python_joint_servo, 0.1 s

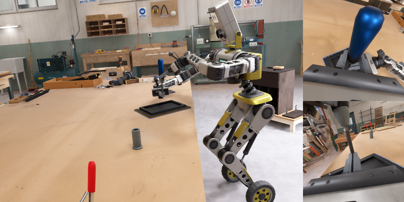R joints 53 34 -63 73 -27 52 -95, 529 -28 99, 9 100 -1, 100 -9 0, 2. L joints 89 26 -78 112 -139 72 64, 528 -18 225, 78 -36 -52, -42 -91 -1, 34. Torso joints 286. Base. Camera 937 1622 521, -19 -95 -26, -97 22 -8
right.servo_j([0.926, 0.599, -1.092, 1.279, -0.466, 0.909, -1.663])
right.gripper.move(0.002)
left.servo_j([1.547, 0.454, -1.358, 1.948, -2.421, 1.261, 1.119])
left.gripper.move(0.034)
torso.move(0.286)
base.move(0.000, 0.000, 0.000)

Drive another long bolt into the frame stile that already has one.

right.servo_j([0.924, 0.599, -1.089, 1.281, -0.460, 0.909, -1.666])
right.gripper.move(0.004)
left.servo_j([1.549, 0.452, -1.357, 1.945, -2.413, 1.264, 1.116])
left.gripper.move(0.024)
